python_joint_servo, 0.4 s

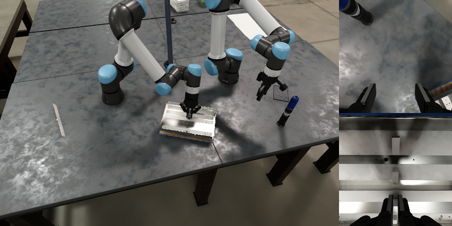R joints 46 19 116 143 109 -110, 397 9 76, 31 -14 -94, 42 91 0, 7. L joints -14 -10 117 106 90 -159, 481 384 230, 0 -1 -100, 57 -82 1, 60. Camera 1227 -321 1076, -65 16 -74, 24 97 0
right.servo_j([0.800, 0.326, 2.030, 2.490, 1.894, -1.921])
right.gripper.move(0.007)
left.servo_j([-0.239, -0.181, 2.038, 1.856, 1.571, -2.779])
left.gripper.move(0.060)

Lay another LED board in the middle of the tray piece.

right.servo_j([0.800, 0.334, 2.033, 2.502, 1.894, -1.921])
right.gripper.move(0.000)
